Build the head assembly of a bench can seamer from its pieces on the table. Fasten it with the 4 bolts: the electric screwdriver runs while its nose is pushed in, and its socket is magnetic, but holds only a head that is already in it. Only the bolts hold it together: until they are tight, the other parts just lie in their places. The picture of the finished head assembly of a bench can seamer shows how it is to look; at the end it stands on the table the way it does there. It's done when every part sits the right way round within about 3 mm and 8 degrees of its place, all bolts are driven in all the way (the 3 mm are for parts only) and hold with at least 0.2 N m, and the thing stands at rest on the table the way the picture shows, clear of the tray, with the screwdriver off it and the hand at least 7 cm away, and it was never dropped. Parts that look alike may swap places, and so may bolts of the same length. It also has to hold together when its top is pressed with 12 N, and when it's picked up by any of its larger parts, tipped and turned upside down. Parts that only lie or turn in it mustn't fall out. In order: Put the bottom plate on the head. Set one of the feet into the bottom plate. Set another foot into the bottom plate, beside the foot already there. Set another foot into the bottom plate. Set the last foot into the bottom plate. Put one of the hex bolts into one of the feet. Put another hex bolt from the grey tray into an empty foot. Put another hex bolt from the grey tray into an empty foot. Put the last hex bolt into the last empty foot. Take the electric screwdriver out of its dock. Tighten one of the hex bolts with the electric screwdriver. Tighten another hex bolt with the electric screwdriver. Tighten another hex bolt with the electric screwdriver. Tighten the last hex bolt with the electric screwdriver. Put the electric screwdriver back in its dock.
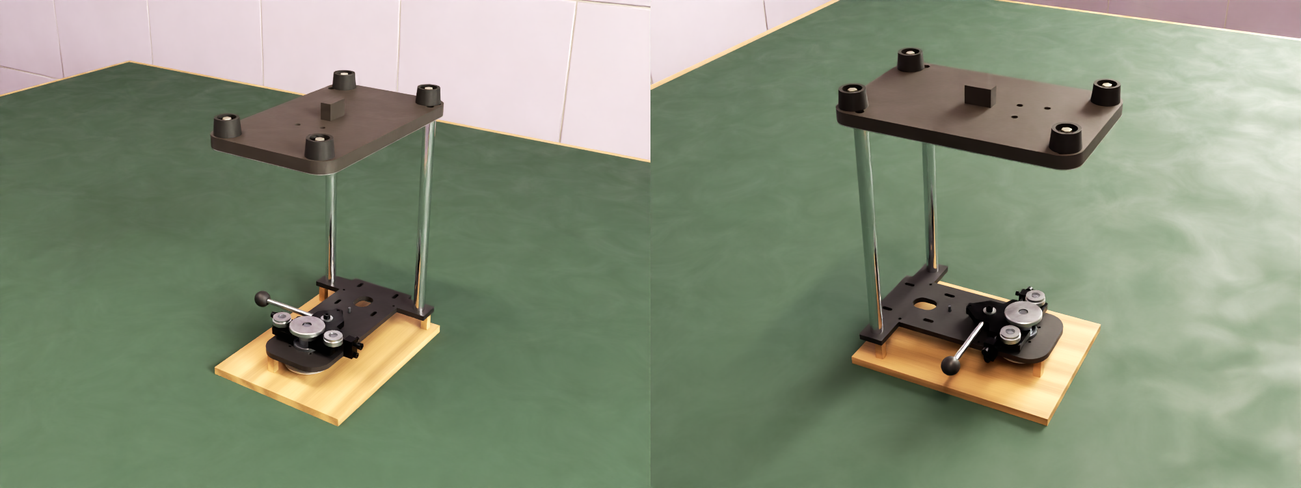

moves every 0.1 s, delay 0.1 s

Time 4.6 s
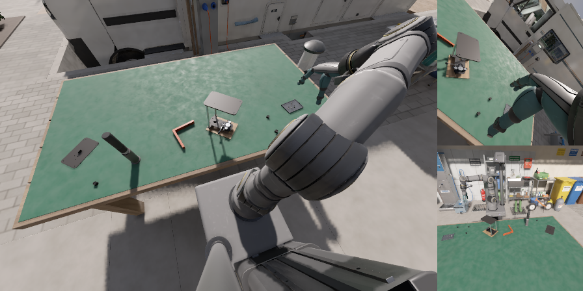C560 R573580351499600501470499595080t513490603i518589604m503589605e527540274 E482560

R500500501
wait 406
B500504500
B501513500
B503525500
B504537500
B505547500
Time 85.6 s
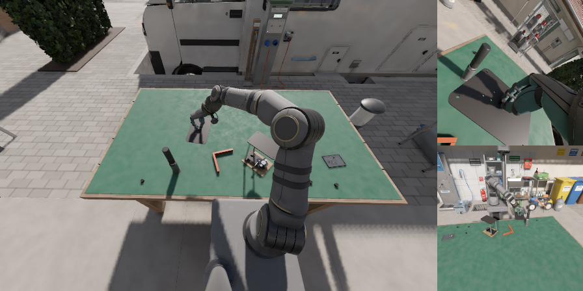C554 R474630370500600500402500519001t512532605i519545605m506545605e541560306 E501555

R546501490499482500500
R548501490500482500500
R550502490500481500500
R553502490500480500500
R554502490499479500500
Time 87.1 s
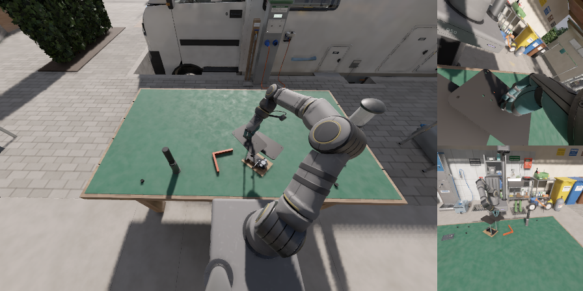C554 R536636359499600500420499439001t512531605i519545605m506545605e566566303 E501555

R536507493499487499500
R526506494500490500500
R516504496
R509503498
R504501499500498499500
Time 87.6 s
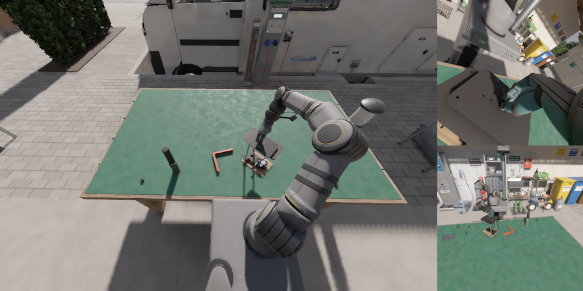C554 R548638357499600500431499428001t512531605i519545605m506545605e569569303 E501555

hold
hold
hold
Rt501514495
hold
hold
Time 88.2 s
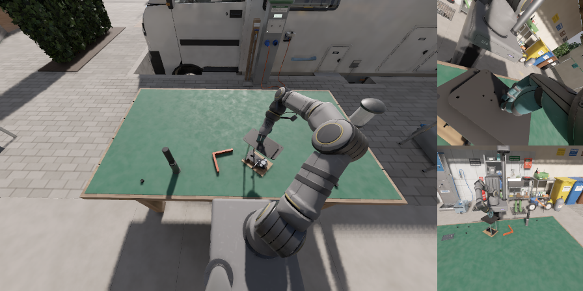C554 R549639357500600500432500427001t512531605i519545605m506545605e569569304 E501555

hold
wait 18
Ri499494498
hold
hold
hold
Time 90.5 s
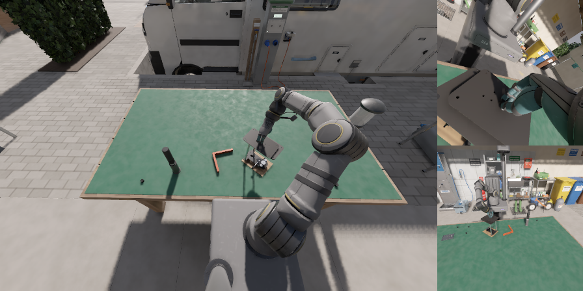C554 R549639357500600500432500427001t512532605i520545606m506545605e569569304 E501555

hold
hold
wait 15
Rt502514495
hold
hold
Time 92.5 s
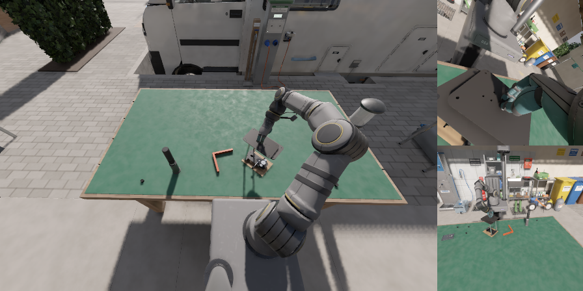C554 R549639357500600500432500427001t512532605i520545606m506545605e569569304 E501555

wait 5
R502499500499501500500
R504499500
R507501500497502499500
R510502500496502498500
R512503501495503498500
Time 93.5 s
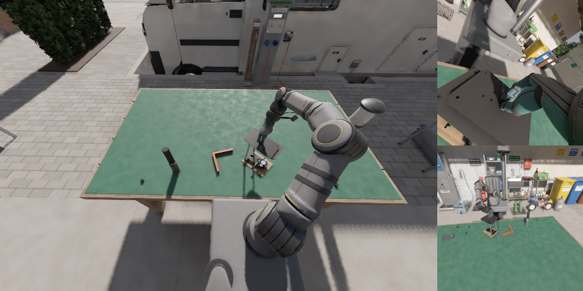C554 R550639357500600499431499428001t512531605i520545606m506545605e570570304 E501555

R513504501495503498500
R512504500496503498500
R510504500497502498500
R506503500
R503502500
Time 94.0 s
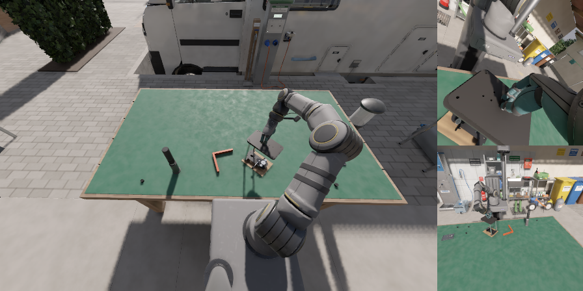C554 R554641357502600493428497431001t512531605i520545606m506545605e570573306 E501555

R501501500
hold
R500500499
Rm499495498
hold
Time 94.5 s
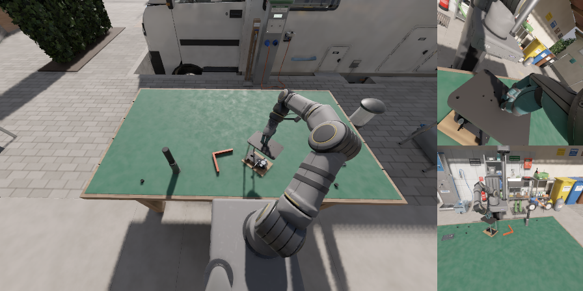C554 R555642357503600492428497431001t512531605i520545606m506545605e570573306 E501555

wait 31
Rt502513495
hold
hold
hold
hold
hold
hold
hold
hold
hold
hold
hold
hold
hold
hold
hold
hold
hold
hold
hold
hold
hold
hold
hold
Rm499494497
hold
hold
Rm500495497
hold
hold
hold
hold
hold
hold
hold
hold
Rt503513496
hold
hold
hold
hold
hold
hold
Rm499495498
hold
hold
hold
hold
hold
hold
hold
hold
Rt502513495
hold
hold
hold
hold
hold
hold
hold
hold
hold
hold
hold
hold
hold
hold
hold
hold
hold
hold
Rt502513496
hold
hold
hold
hold
Ri499494497
hold
hold
hold
